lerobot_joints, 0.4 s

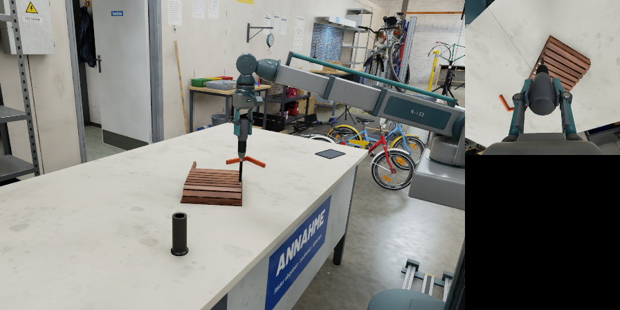R joints -32 103 152 152 0 -103 60, 685 390 251, 0 0 -100, 47 88 0, 36. Torso joints 580. Base. Camera 84 1383 540, 51 -80 -31, -83 -55 4
{"j1.pos": -31.7, "j2.pos": 102.8, "j3.pos": 151.7, "j4.pos": 151.7, "j5.pos": 0.0, "j6.pos": -102.5, "j7.pos": 59.9, "grip.pos": 38, "t1.pos": 580.0, "forward.pos": 0.0, "left.pos": 0.0, "turn_left.pos": 0.0}

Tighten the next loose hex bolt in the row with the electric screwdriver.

{"j1.pos": -31.6, "j2.pos": 102.4, "j3.pos": 151.1, "j4.pos": 151.1, "j5.pos": 0.1, "j6.pos": -102.1, "j7.pos": 59.9, "grip.pos": 28, "t1.pos": 580.0, "forward.pos": 0.0, "left.pos": -0.2, "turn_left.pos": 0.0}
